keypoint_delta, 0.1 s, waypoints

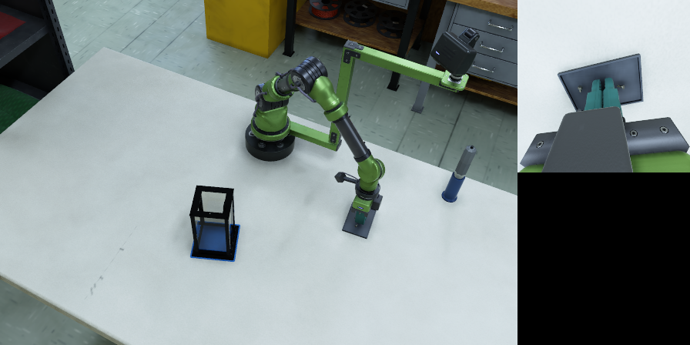R 325 1309 942, 3 100 -1, -43 0 -90, 6. Camera 1326, 1 76 65, 100 -1 0

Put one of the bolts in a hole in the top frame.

R496476498498499497502499505
